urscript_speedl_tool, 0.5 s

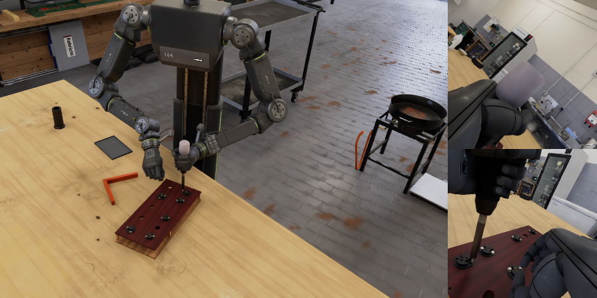R -144 940 1138, 37 90 -24, -6 -23 -97, 2, tips 15 29 91, 15 51 92, 5 37 62, -8 34 55, -18 33 50. L -121 816 1105, -95 -7 -30, -30 12 95, 0, tips 30 -55 86, 17 -31 59, 5 -29 59, -8 -26 55, -18 -25 53. Base. Camera 1787, 4 57 82, 100 -8 0

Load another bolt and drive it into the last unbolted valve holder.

speedl(in_tool([0.001, 0.002, 0.001, -0.01, -0.01, 0.00]), a=5) # right
rq_move(248) # right
set_thumb([0.000, 0.000, 0.000]) # right
set_index([0.000, 0.000, 0.000]) # right
set_middle([0.000, 0.000, 0.000]) # right
set_ring([0.000, 0.000, 0.000]) # right
set_little([0.000, 0.000, 0.000]) # right
speedl(in_tool([-0.001, 0.000, -0.001, -0.01, -0.01, 0.01]), a=5) # left
rq_move(255) # left
set_thumb([0.000, 0.000, 0.000]) # left
set_index([0.000, 0.000, 0.000]) # left
set_middle([0.000, 0.000, 0.000]) # left
set_ring([0.000, 0.000, 0.000]) # left
set_little([0.000, 0.000, 0.000]) # left
set_base([0.000, 0.000, 0.000])
